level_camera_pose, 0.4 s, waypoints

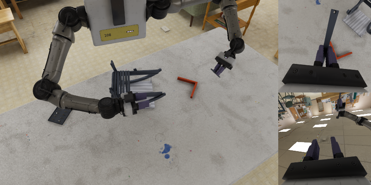R 12 778 600, 97 0 24, -24 1 97, 36. L 414 863 856, -58 65 -49, -64 0 76, 11. Base. Camera 1064, -2 77 64, 100 2 0
R503695400597500524476501597036 L604716464442565451436500576011 B500500500

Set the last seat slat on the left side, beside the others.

R503695400597500525475501597036 L585708450429550450441499581000
